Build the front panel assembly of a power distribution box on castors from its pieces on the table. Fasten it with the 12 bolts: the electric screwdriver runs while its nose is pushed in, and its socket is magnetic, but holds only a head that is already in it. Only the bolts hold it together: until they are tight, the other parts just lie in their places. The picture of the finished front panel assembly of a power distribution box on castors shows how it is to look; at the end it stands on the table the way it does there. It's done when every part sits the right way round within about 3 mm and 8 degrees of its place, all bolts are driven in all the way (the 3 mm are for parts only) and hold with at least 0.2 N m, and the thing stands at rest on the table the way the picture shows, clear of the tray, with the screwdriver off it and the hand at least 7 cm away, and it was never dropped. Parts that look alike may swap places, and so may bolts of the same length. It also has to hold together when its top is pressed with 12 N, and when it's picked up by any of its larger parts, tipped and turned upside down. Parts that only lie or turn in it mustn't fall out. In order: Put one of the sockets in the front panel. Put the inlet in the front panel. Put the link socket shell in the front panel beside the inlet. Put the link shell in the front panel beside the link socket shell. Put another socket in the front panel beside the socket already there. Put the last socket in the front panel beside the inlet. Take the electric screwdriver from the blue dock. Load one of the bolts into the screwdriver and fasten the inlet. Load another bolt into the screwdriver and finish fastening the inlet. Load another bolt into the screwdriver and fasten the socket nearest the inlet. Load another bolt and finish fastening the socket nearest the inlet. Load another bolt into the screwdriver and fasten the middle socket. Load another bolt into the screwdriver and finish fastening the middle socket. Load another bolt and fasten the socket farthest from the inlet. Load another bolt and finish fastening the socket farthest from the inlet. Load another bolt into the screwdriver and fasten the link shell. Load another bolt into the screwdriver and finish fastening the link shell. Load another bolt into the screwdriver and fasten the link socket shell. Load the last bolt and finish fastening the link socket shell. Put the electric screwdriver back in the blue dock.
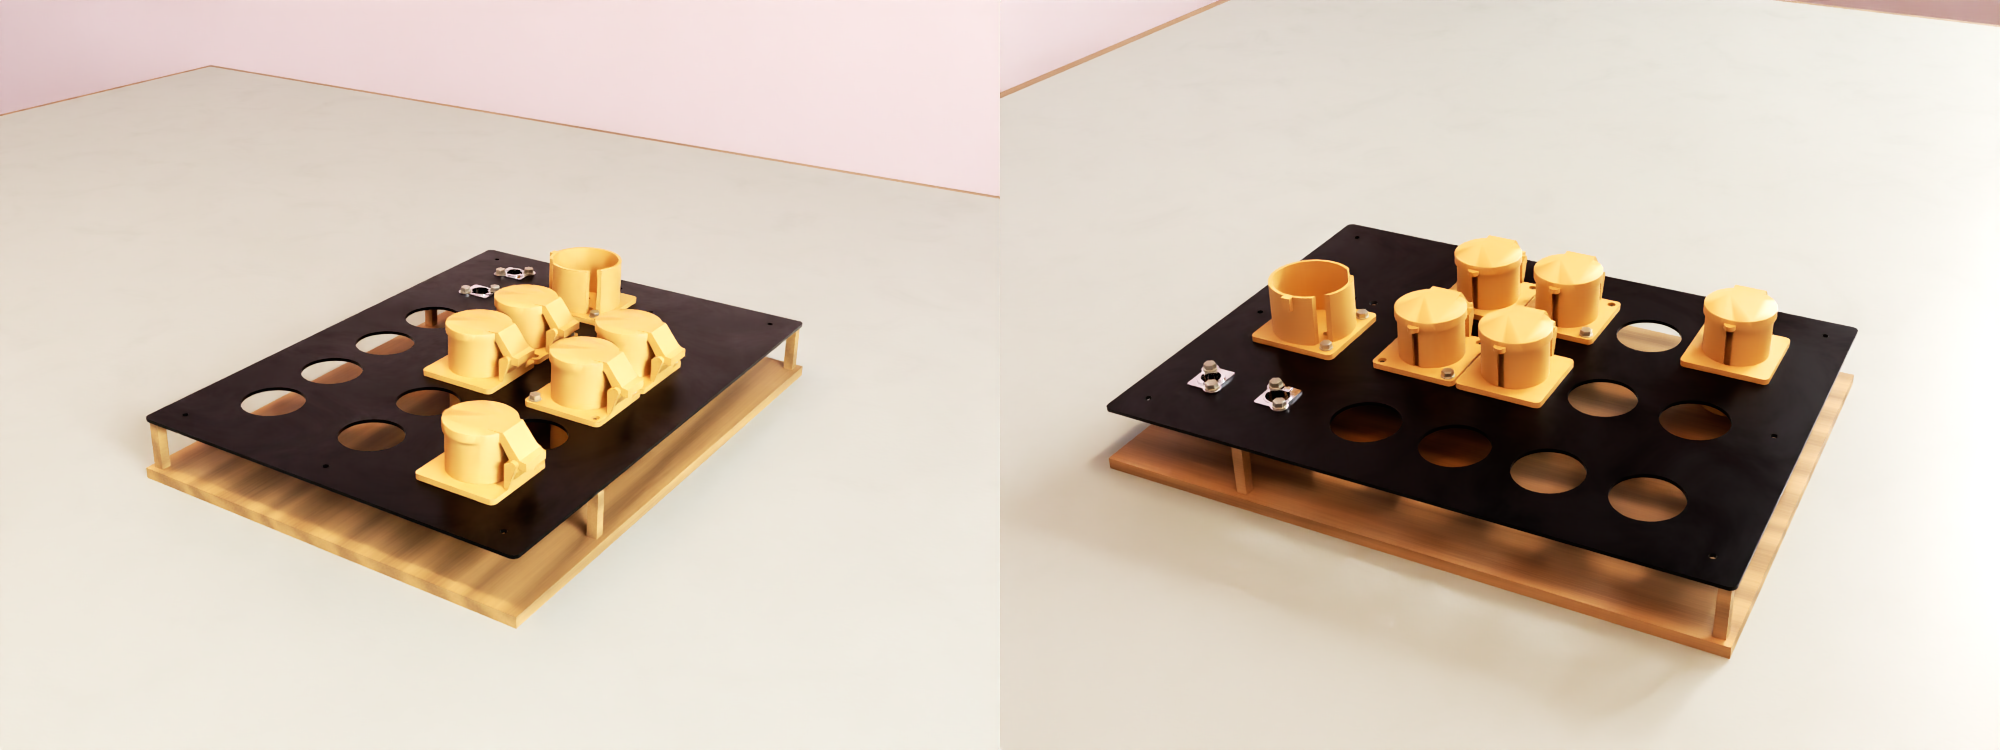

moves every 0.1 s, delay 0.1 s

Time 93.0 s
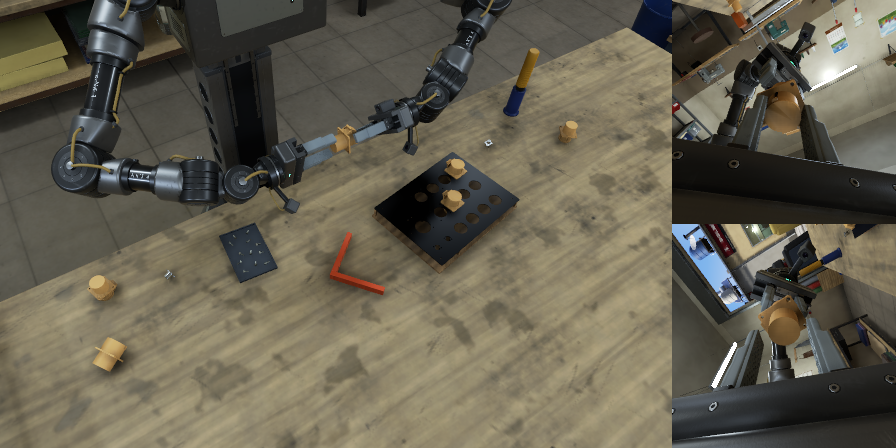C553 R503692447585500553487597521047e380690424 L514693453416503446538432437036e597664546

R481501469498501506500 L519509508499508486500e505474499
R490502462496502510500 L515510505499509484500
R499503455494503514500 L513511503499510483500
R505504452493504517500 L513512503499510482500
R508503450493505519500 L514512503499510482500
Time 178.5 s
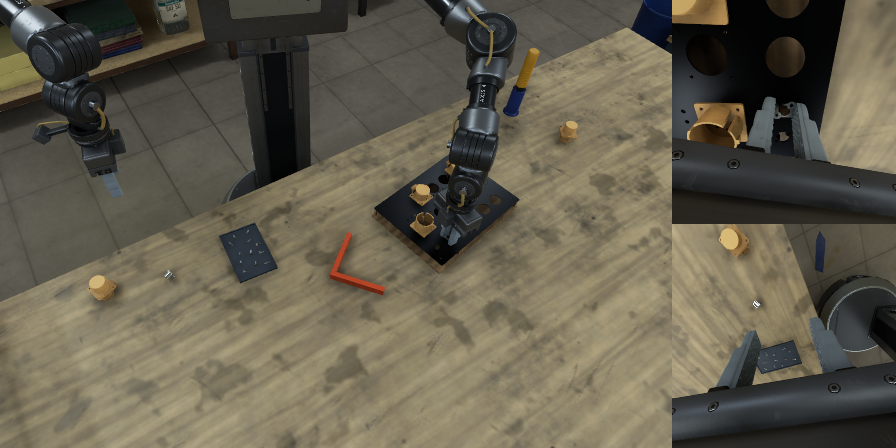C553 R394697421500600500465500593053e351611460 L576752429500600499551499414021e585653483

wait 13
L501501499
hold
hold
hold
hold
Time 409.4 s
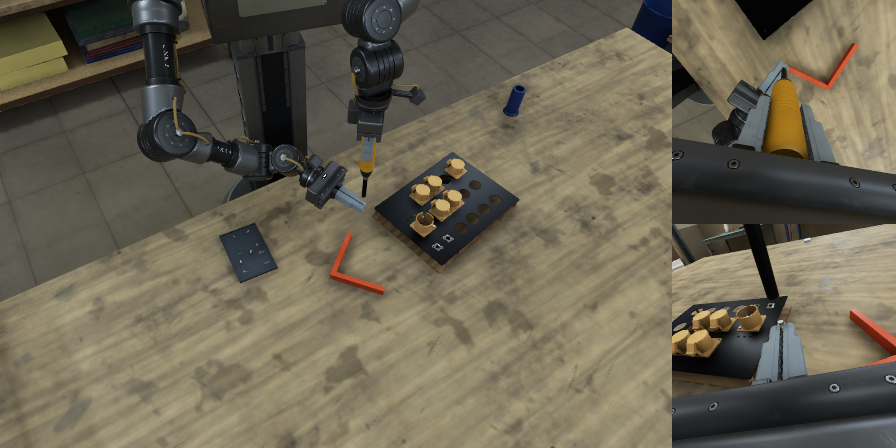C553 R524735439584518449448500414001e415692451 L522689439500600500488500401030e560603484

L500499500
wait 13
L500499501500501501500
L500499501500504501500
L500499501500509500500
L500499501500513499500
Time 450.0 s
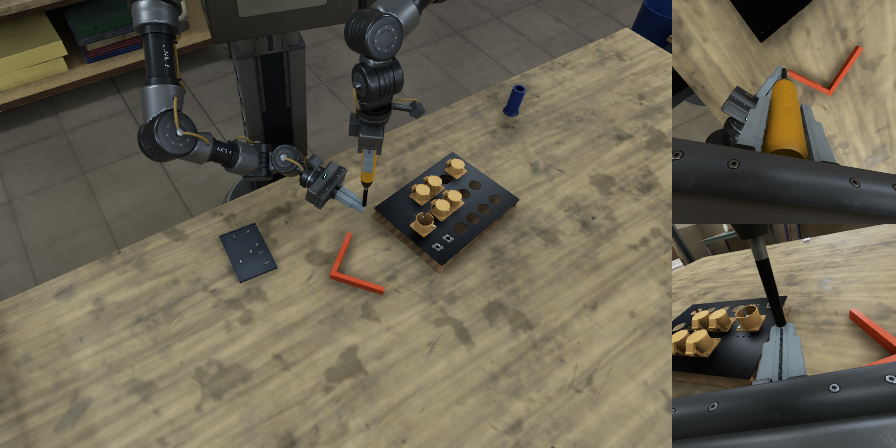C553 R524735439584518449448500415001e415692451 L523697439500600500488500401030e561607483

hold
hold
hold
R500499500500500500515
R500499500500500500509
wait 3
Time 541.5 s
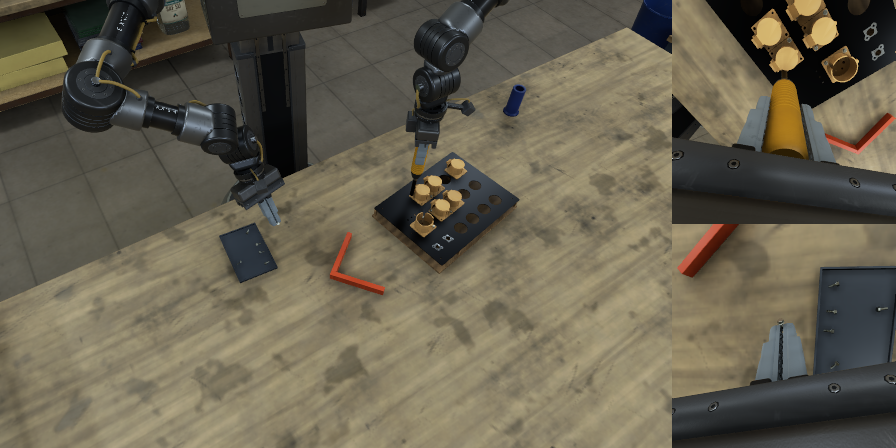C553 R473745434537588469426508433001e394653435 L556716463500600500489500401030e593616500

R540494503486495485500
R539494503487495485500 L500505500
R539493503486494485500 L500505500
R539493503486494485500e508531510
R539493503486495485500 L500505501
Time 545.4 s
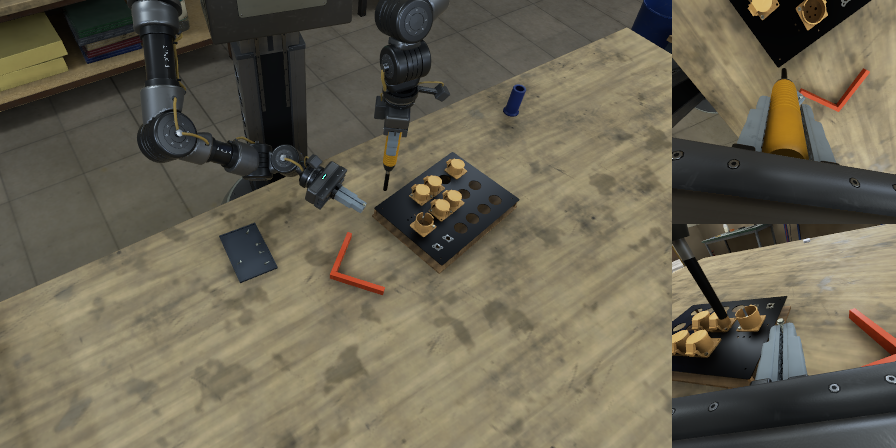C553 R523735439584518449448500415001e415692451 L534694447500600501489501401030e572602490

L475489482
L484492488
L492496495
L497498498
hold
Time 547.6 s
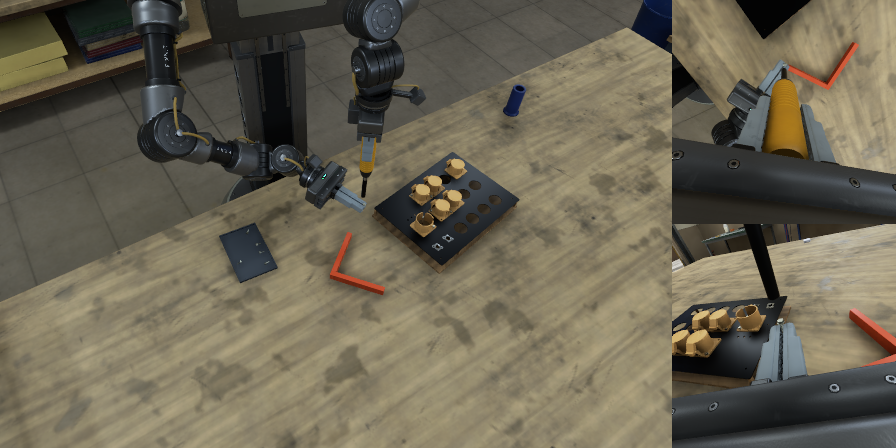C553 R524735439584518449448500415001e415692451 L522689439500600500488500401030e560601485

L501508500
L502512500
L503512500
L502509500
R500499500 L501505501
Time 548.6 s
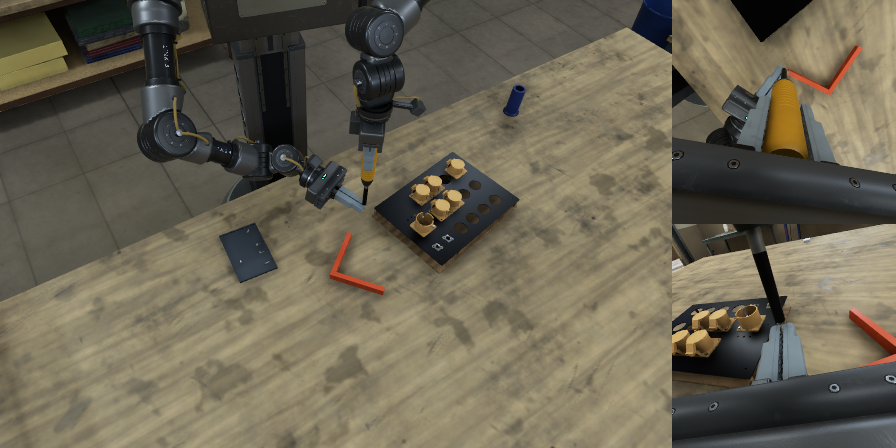C553 R523735439584518449448500415001e415692451 L523696439500600500489500401030e561605484

L500505501
L500507501
L500507501
hold
L500503501
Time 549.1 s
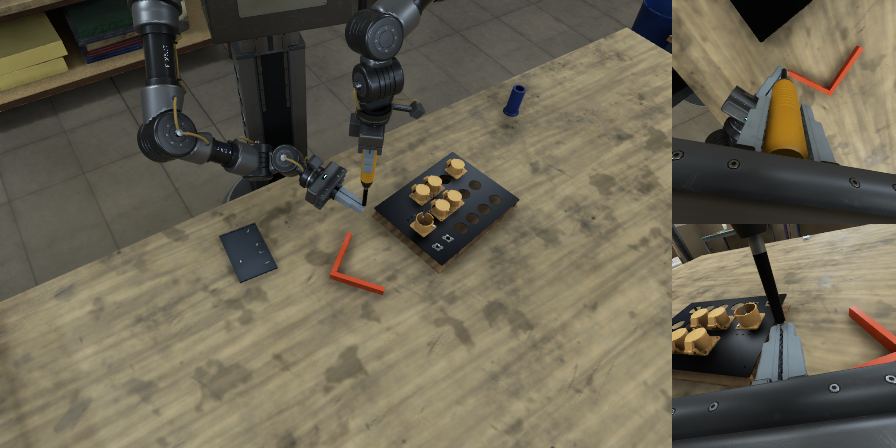C553 R523736439584519449448500415001e415692451 L523698439500600500489500401030e561606483

L500499501e497497500
L500497501
hold
L499499501
hold
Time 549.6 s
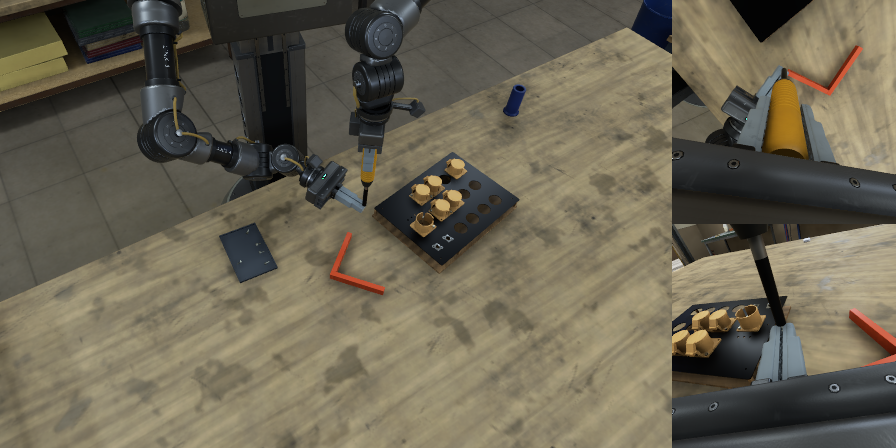C553 R524735439584518449448500415001e415692451 L523697439500600500488500401030e560605484

L500500500
hold
hold
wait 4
R500500501499500500514
R500500501499500500509
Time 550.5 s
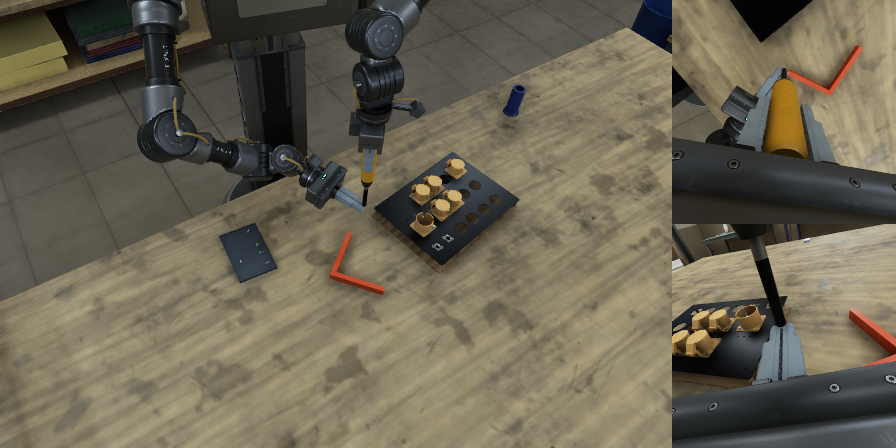C553 R524735439584518449448500415001e415692451 L523697439500600500488500401030e560605484

hold
hold
hold
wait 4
L500497500
L500495500
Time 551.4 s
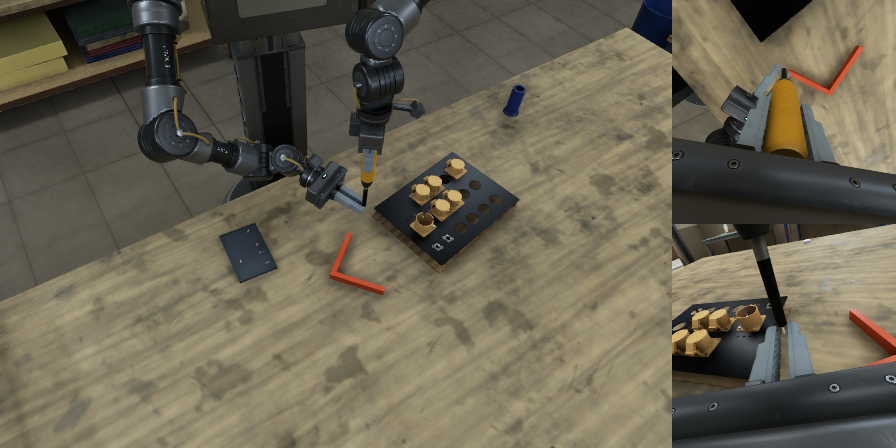C553 R524735439584518449448500415009e415693451 L523697439500600500488500401030e560605484

L500492500
L499490501
L499490501
L499492501
L500495500
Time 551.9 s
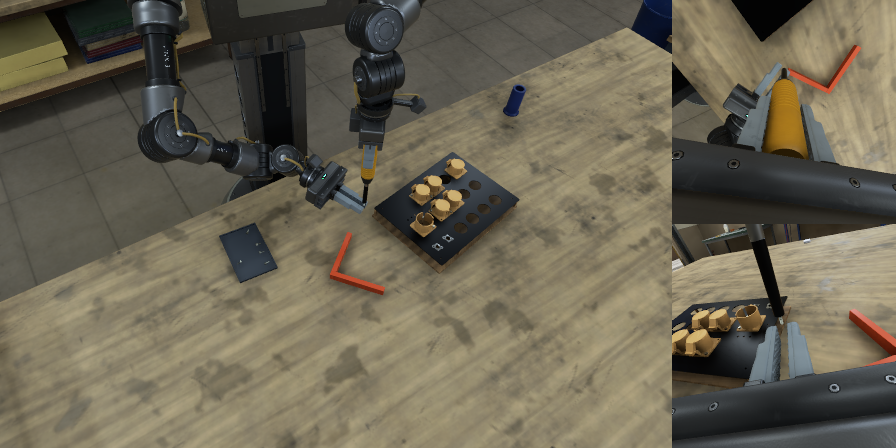C553 R524735439584518449448500415009e415693451 L523694439500600500488500401030e560603484

L500497500
hold
hold
hold
hold
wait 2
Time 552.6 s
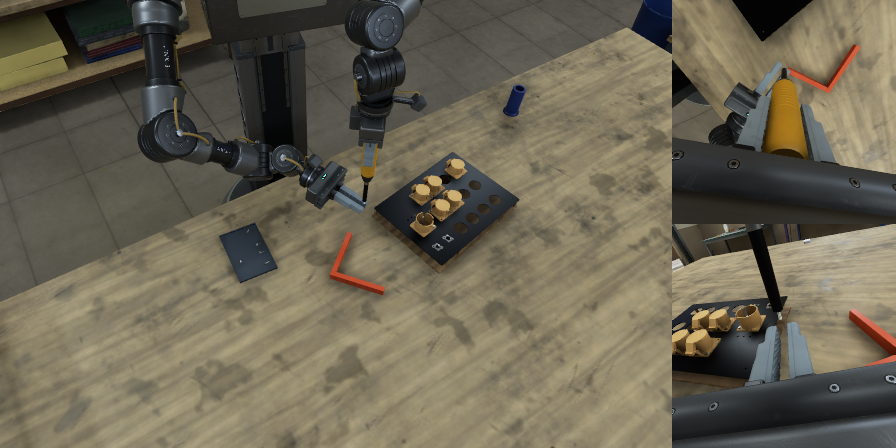C553 R524735439584518449448500415009e415693451 L523693439500600500488500401030e560603484

hold
hold
hold
hold
hold
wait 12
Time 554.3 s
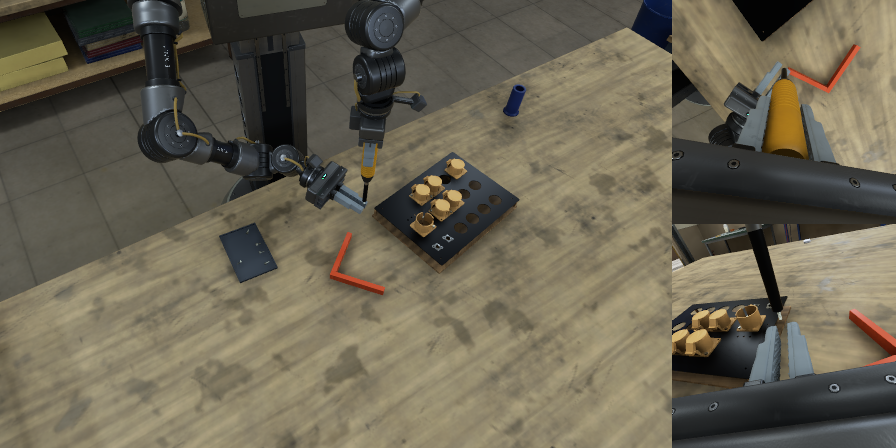C553 R524735439584518449448500415009e415693451 L523693439500600500488500401030e560603484

hold
hold
hold
hold
hold
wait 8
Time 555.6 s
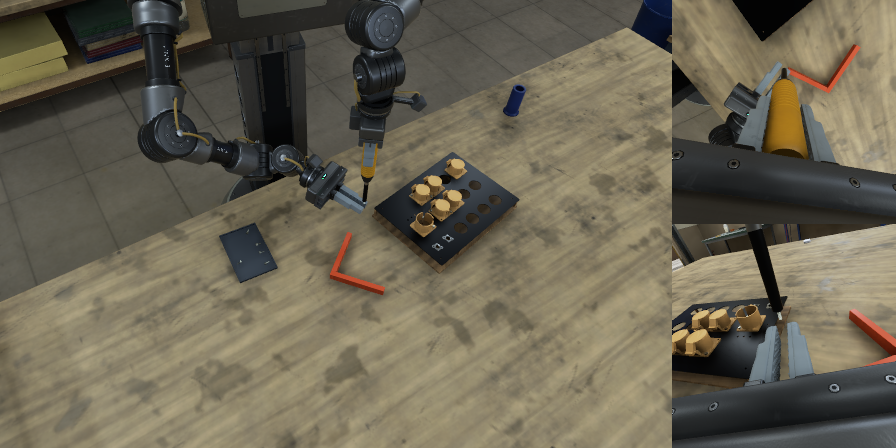C553 R524735439584518449448500415009e415693451 L523693439500600500488500401030e560603484

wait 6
R496499502 L504498503
R490498505 L509498508
R482498506500498503500 L520498516
R476499504500495507500 L530500524
R473502497500492512500e466477484 L539503530
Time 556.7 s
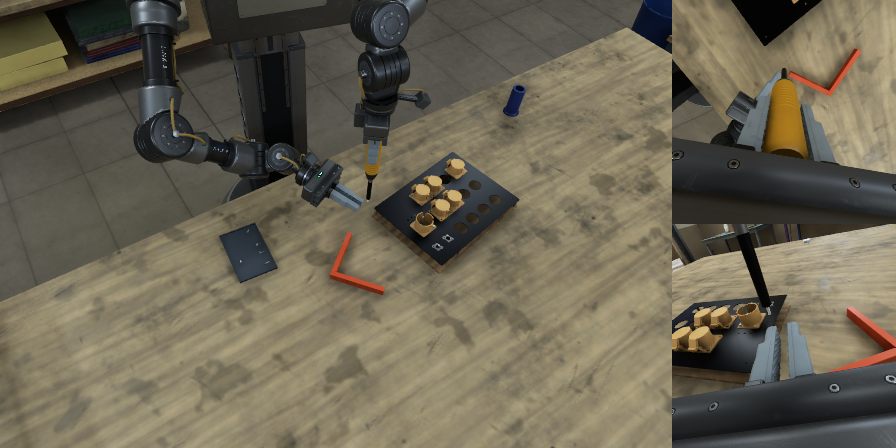C553 R520735440584519449449499414009e412692451 L526693442500600500488500401030e564602486

R473505493500490515500 L543506535e543498526
R473507490499489517500 L545508536
R473507489499488517500e476459481 L544509536
R473508488500488518500e475464486 L545509535
R473507488500489518500 L544509534
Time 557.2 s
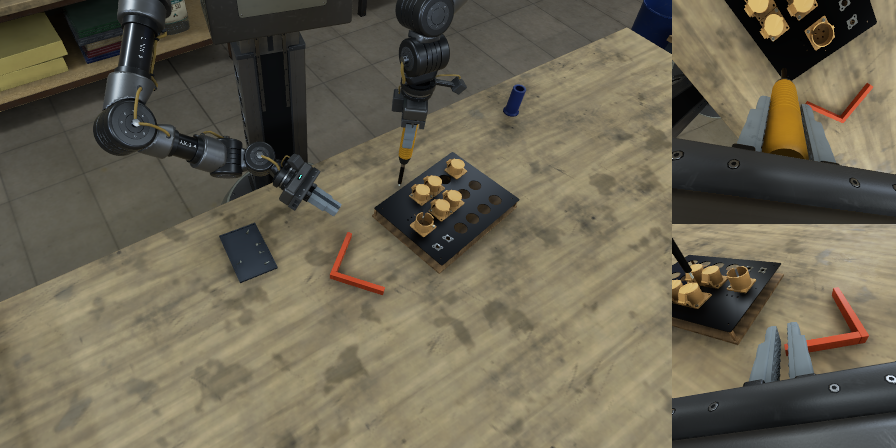C553 R507737437584539463465488407009e397677442 L547696457500600500489500401030e586602499

R472506488500489518500 L538512530
R471506488499489517500 L529516525
R471507488500489517500e489470493 L516521514
R470508488500489518500e491475495 L505523505
R470507487500489518500 L499521500
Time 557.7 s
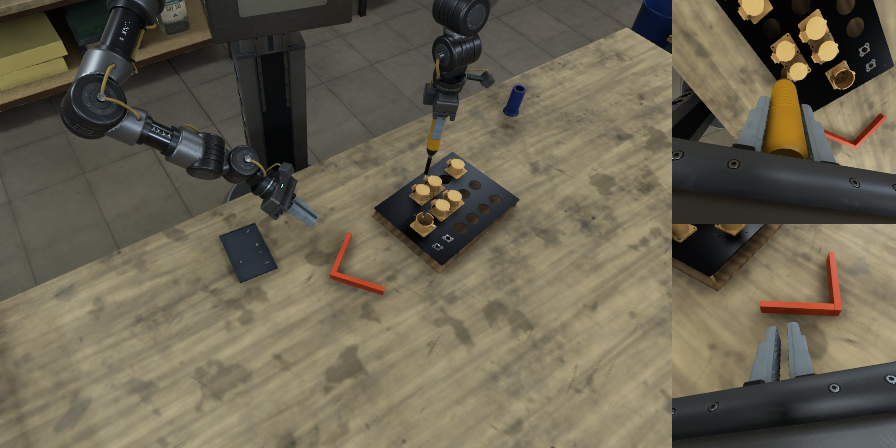C553 R493741432575562477487480403009e389660437 L564704470499600500488500401030e601608511

R470506487499489518500 L499517500e498508494
R471506488500489518500 L500511500
R472505488500489518500e505481496 L501506501
R472505488500489518500 L501503501
R471505488499488517500
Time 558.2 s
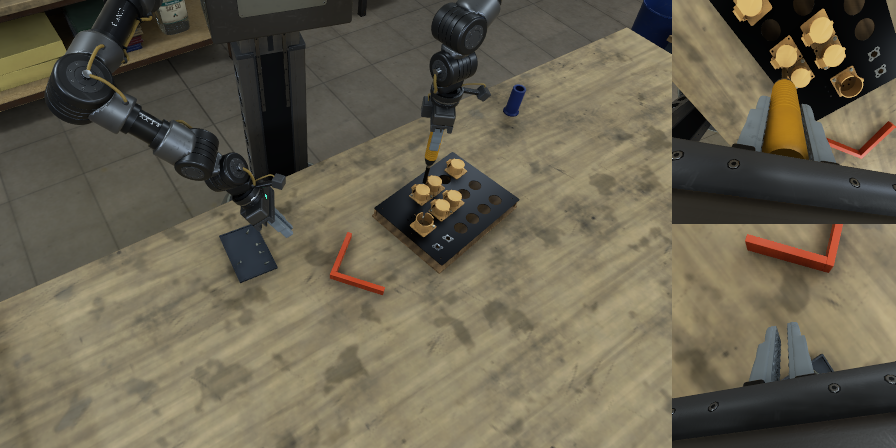C553 R478744426556582490512480403009e389648435 L565712470500600500489500401030e601612509

R471504487499488517500e511487497
R470506488499489518500 L499500500
R471505488499489518500e514493498
R471505488499489517500e515496498
R470506487500489517500
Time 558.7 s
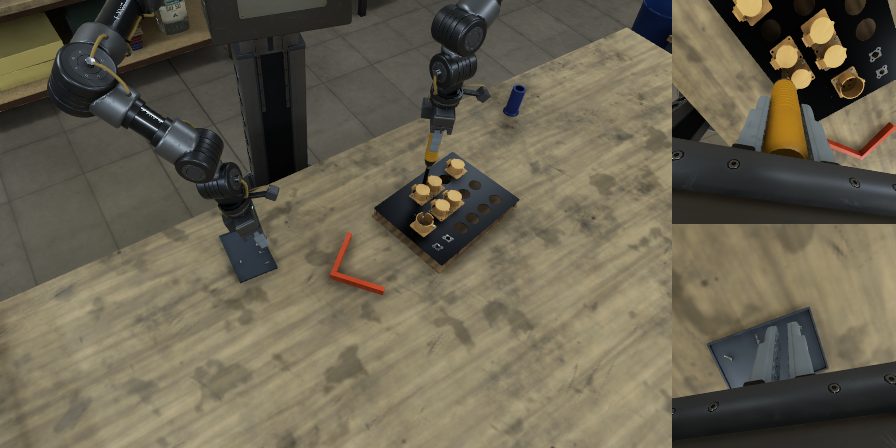C553 R463746420530595497536486408009e394642434 L564713470500600500489500401030e601613509

R469507487500489517500
R472509488499490516500
R475512489499491515500e519506499
R484515493499494510500
R493515497e505516501
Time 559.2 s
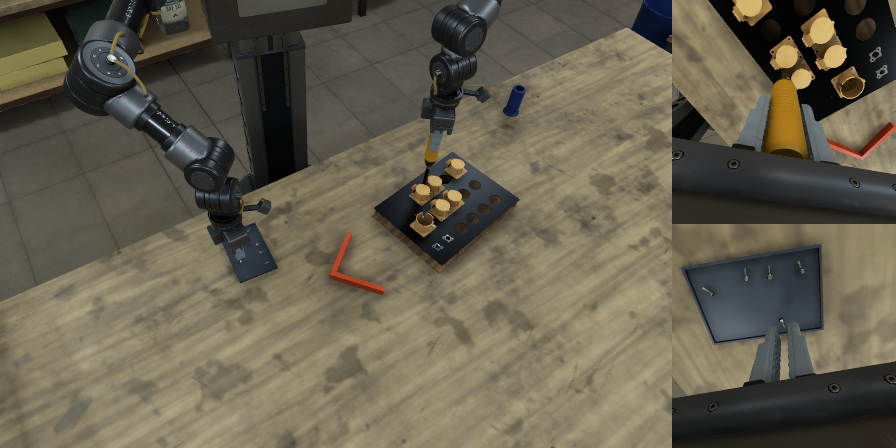C553 R449751414504600500554498416009e403641433 L565713470500600500488500401030e601613509

R499509500
hold
hold
R500499500
hold
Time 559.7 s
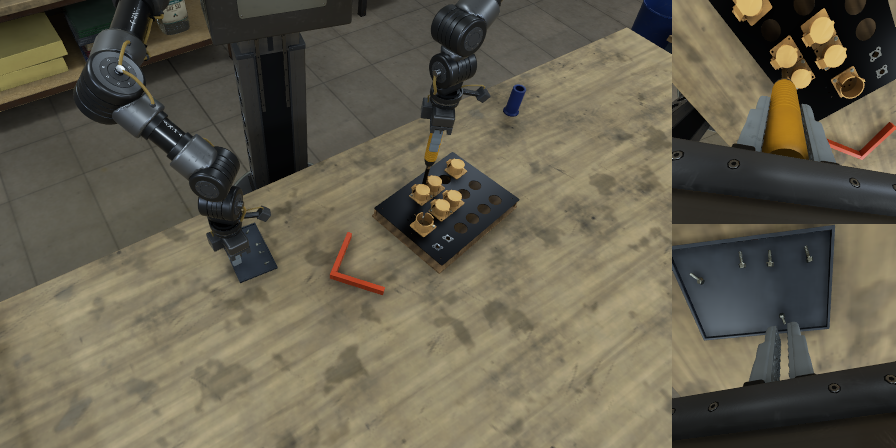C553 R448755414500600500556500417009e404646433 L564713470500600500489500401030e601613509

hold
hold
hold
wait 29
R501500501
R503502503500499500500 L500501500
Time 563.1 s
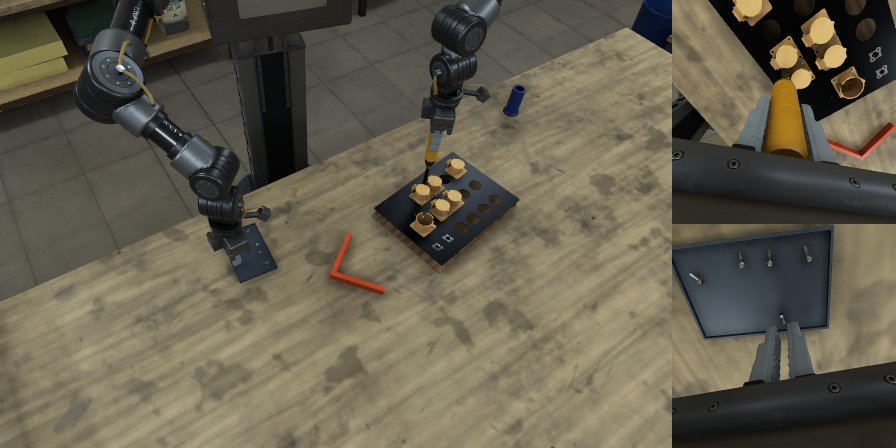C553 R448755413500600500556500417009e404645433 L565713470500600500489500401030e601613509

R506504505 L501502500
R509506507500498500500 L500502500
R509506507500497500500 L500501500
R506506505
R502505502
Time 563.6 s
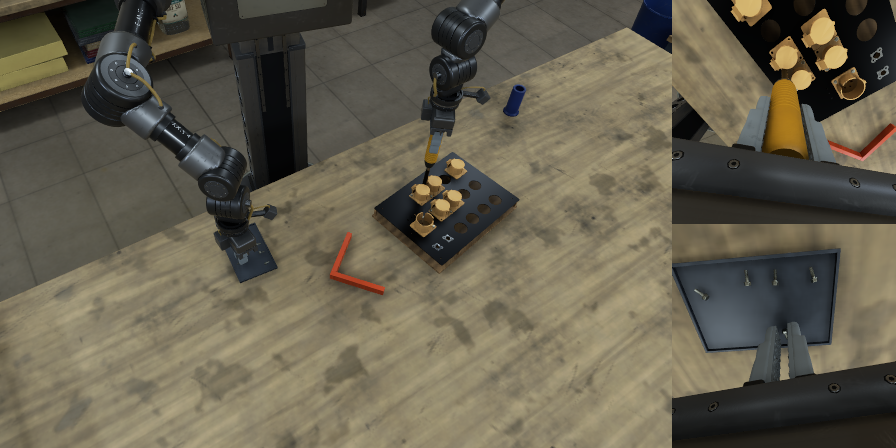C553 R451757416500600500558500419009e407647433 L565714470500600500488500401030e601614509

R501505501 L499499501
R500504500
R500504500
R500504500
hold
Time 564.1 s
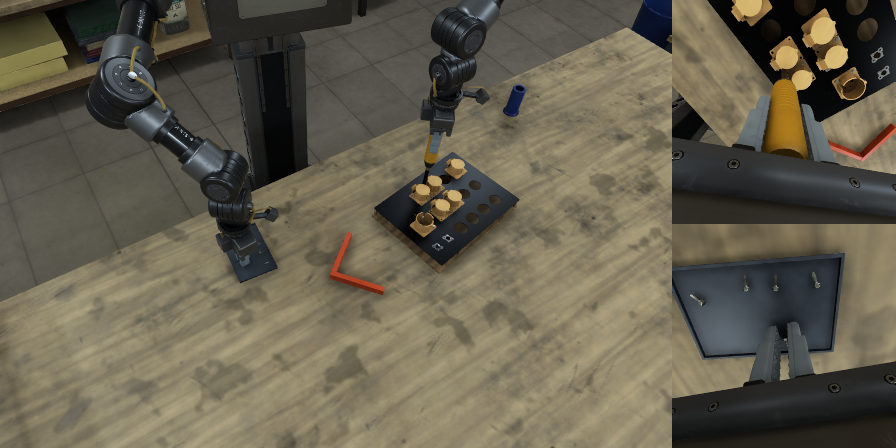C553 R452759416500600500558500419009e408649433 L564714470500600500489500401030e601614509

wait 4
R499500501500500500497
L500500500
L500501500
R500500500 L500503500
L500503500
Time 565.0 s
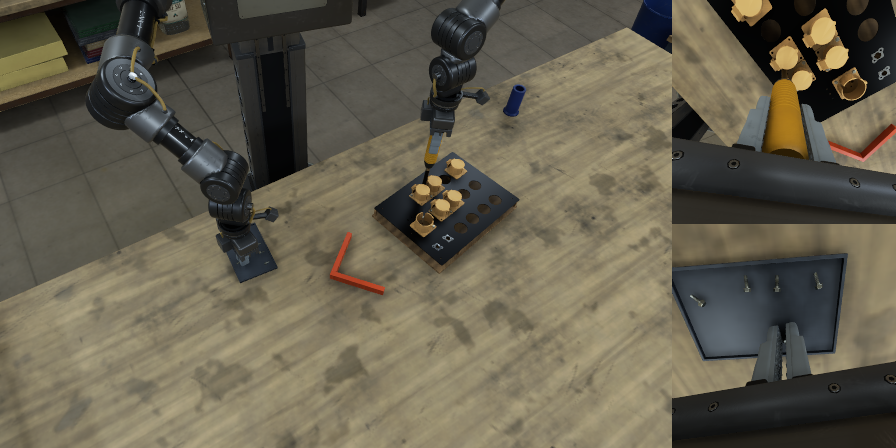C553 R451760416500600500558500419006e408649433 L565715470500600500488500401030e601614509

hold
L500502500
R502500501
R503499502
R505499503 L500502500
R505500503
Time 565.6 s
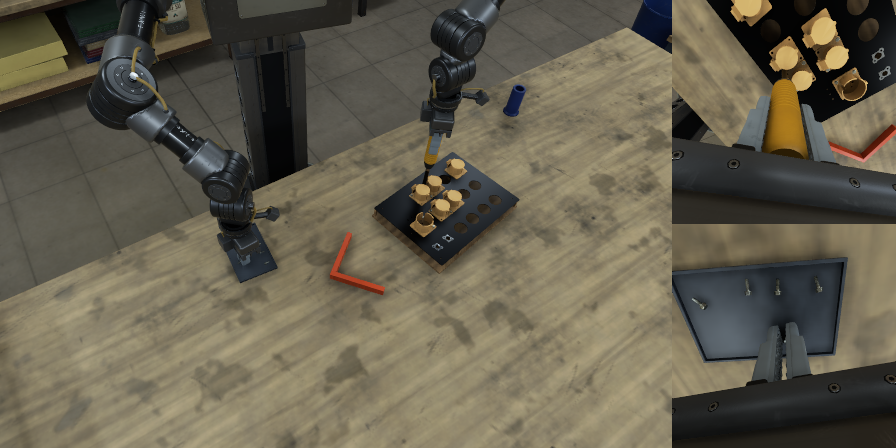C553 R452760417500600500558500419006e409649433 L564715470500600500488500401030e601615509

R504501502500500500504
R502501501
R501500500
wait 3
R500498500
R500496500
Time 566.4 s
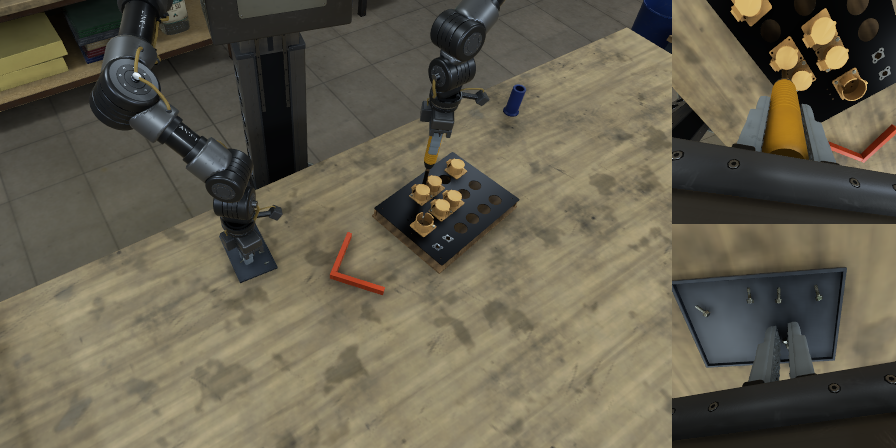C553 R454760418500600500558500419010e410650433 L564715470500600500488500401030e601615508

R497492498
R493490495
R490489492
R491490492
R493493495
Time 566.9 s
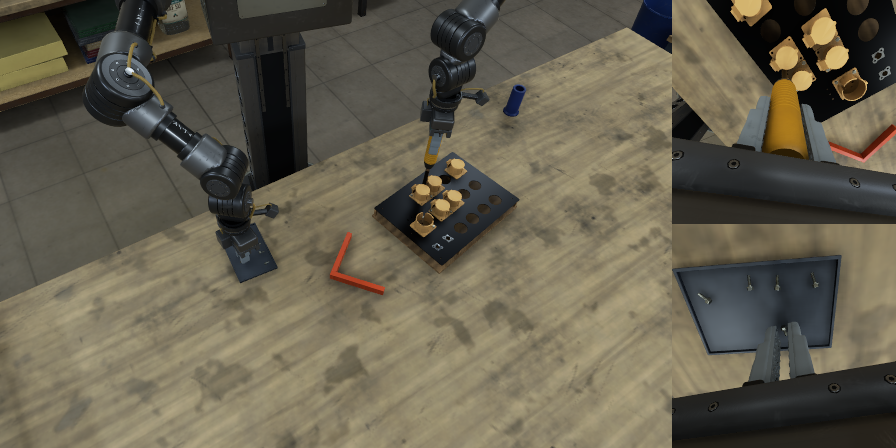C553 R451756416500600500558500419010e407647433 L564715470500600500488500401030e601615508

hold
hold
hold
hold
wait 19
R500503500500502500500
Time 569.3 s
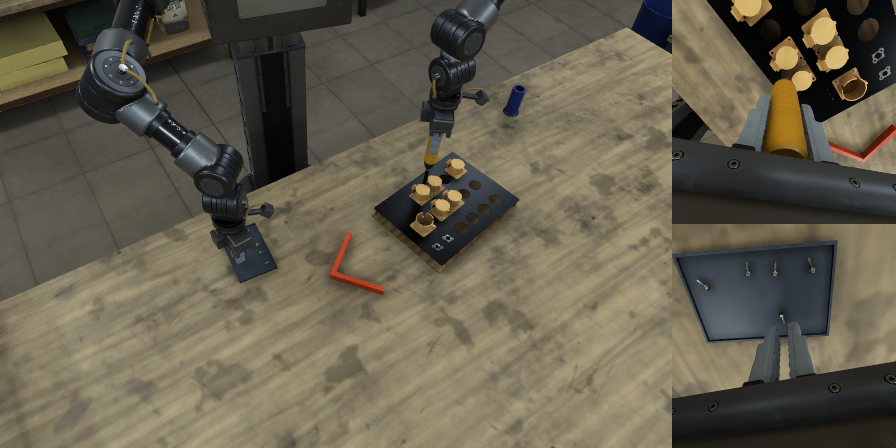C553 R449754415500600500558500419010e406645433 L564715470500600500488500401030e601615508

R500507500500504500500
R500510500500506500500
R500510500500506500500
R499509500500504500500
R500506500500502500500
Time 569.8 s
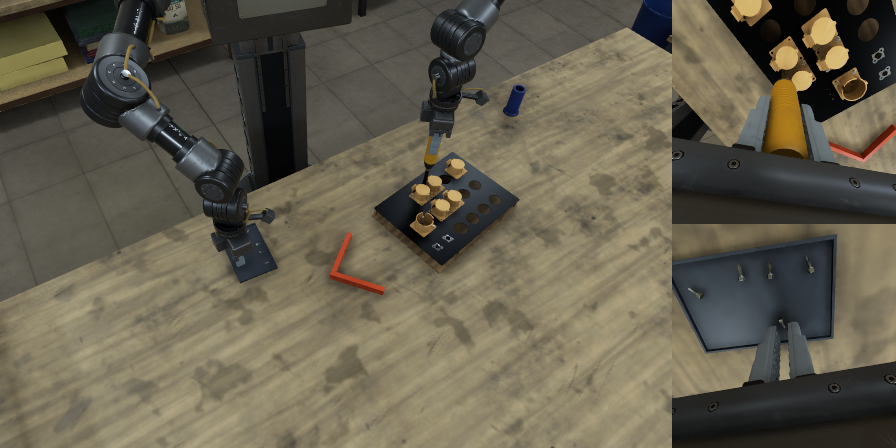C553 R449758415500600500552500415010e406648433 L564715470500600500488500401030e601615508

R500505500
R500505500
hold
hold
R500502500
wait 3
R500502500500500500490
hold
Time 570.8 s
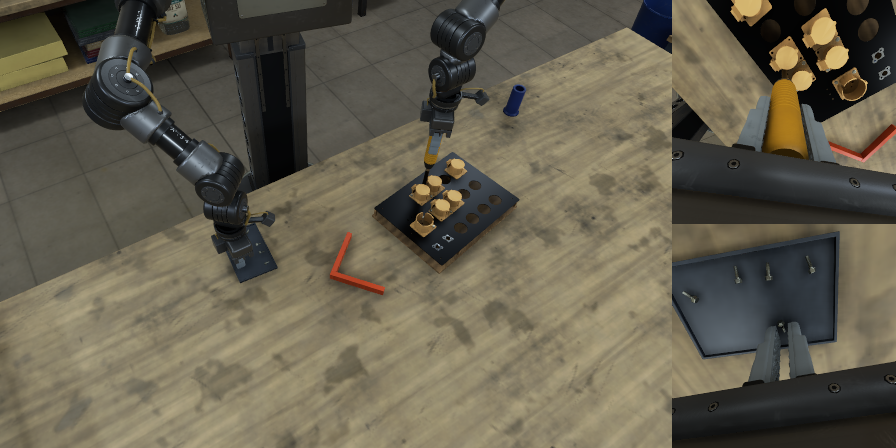C553 R449760415500600500551500414010e406650433 L564715470500600500488500401030e601615508

hold
hold
R500502499
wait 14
R500499499 L500503500
R500494499 L500504500
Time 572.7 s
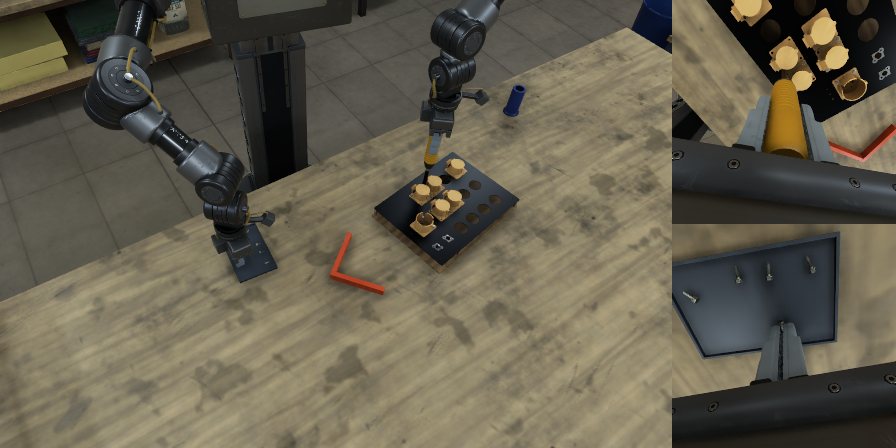C553 R449760415500600500551500414001e406650433 L564715470500600500488500401030e601615508

R501485500 L500505500
R502476501501500499500 L500505500
R509473503503500496500 L500505501
R519477507505501492500
R529484509508501488500 L500505500
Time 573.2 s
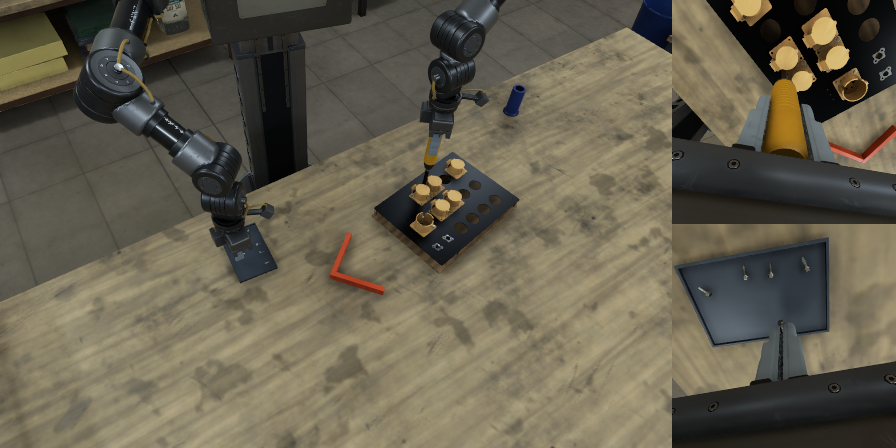C553 R450752415502600501551500414001e404645433 L564716470500600500488500401030e601615508

R535491512510500485500
R537495513510500483500 L500505500
R537495513510500482500
R538494512510501482500
R538494512510501483500
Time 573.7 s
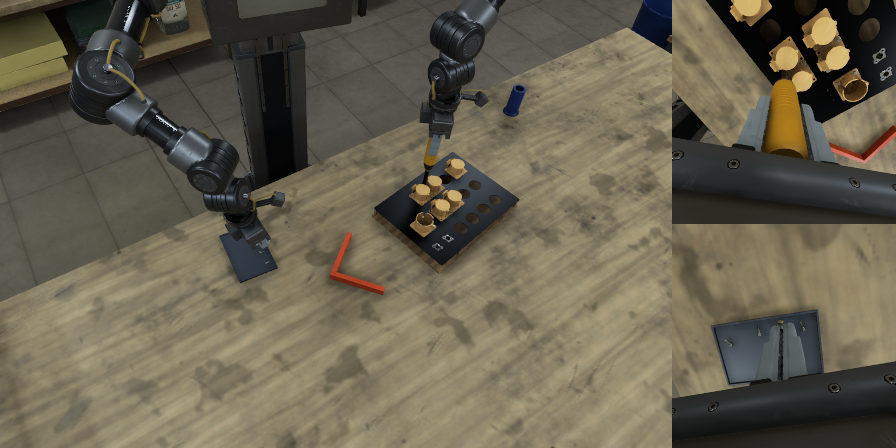C553 R467746421527595515551500414001e401647433 L564716470500600500488500401030e601615508

R538494513510501483500
R538494513510500482500 L501505501
R537494513511500482500
R536494513510500483500 L500505500
R536494512510501483500 L500505500
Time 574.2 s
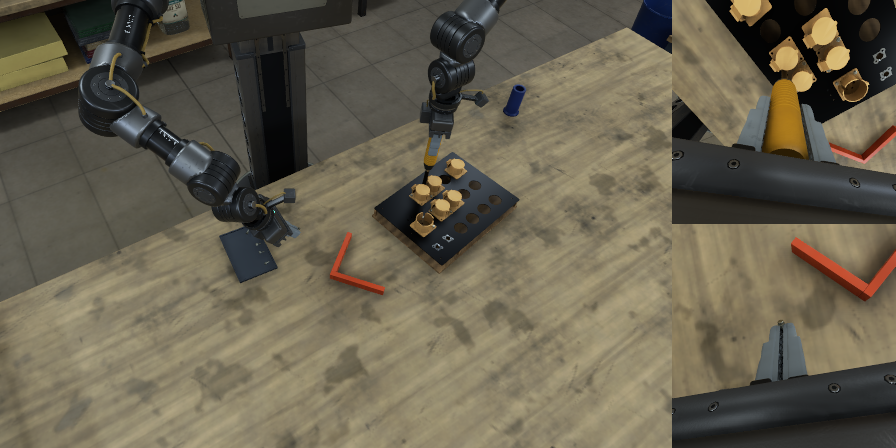C553 R485743427553579530550499413001e401656435 L564716470500600500488500401030e601615508

R536493512510501483500
R536493512510501483500
R537493512510500483500
R536493512510501482500
R536492512510501482500
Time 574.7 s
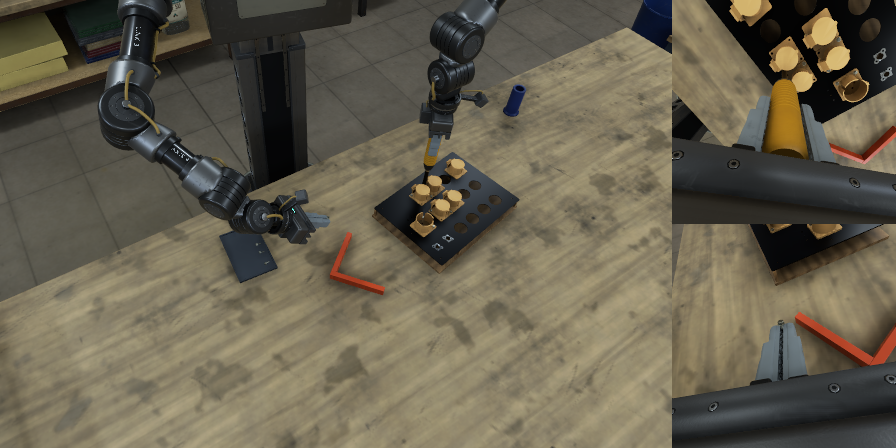C553 R503740433573555541549500413001e405669438 L564716470500600500488500401030e601616508

R535492511510501483500 L500505500
R535492510510500483500
R530493509509501485500
R522495507507501489500
R513497504504501494500
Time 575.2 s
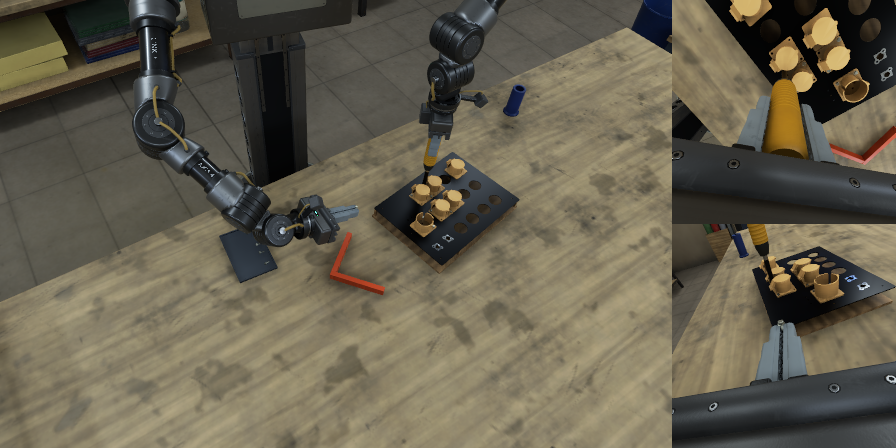C553 R520736438585524547549500413001e416682444 L564716470500600500488500401030e601616508

hold
hold
R500501500500500500500
R501501500
hold
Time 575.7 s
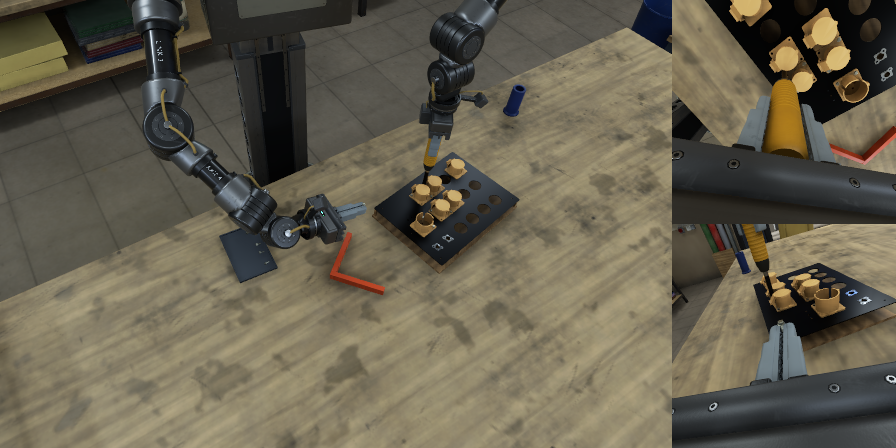C553 R523735439586518547548500412001e419685446 L564717470500600500489500401030e601616508

L500504501
hold
hold
hold
hold
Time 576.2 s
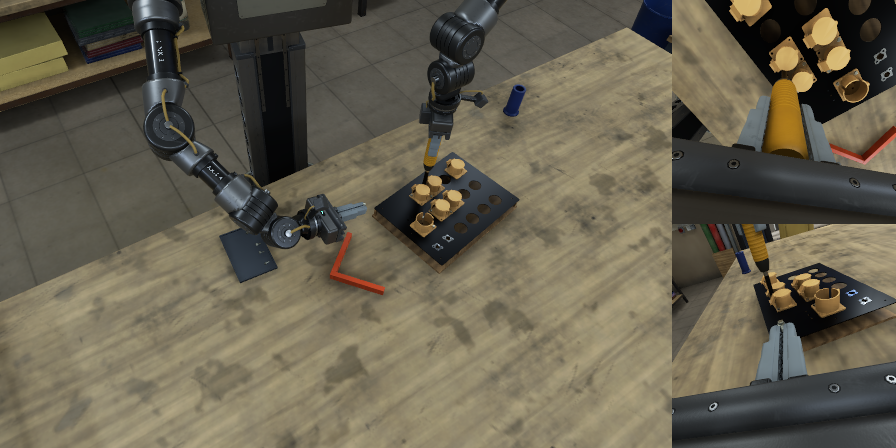C553 R524735439586518547548500412001e419685446 L564717470500600500489500401030e601616508

L500502500
L500500500
L500497500
L500495500
L499490501
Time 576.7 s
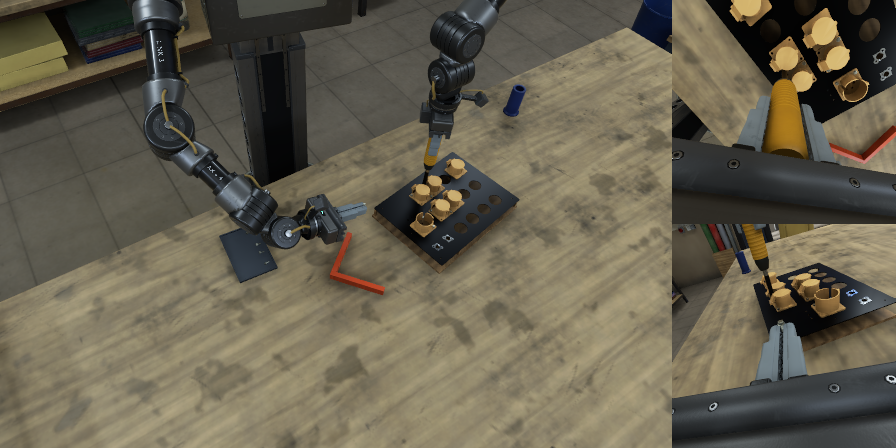C553 R524735439586518547548500412001e419685446 L564716470500600500489500401030e601615508

L498483501
L496475500
L495469499e496478503
L488469491
L477474481
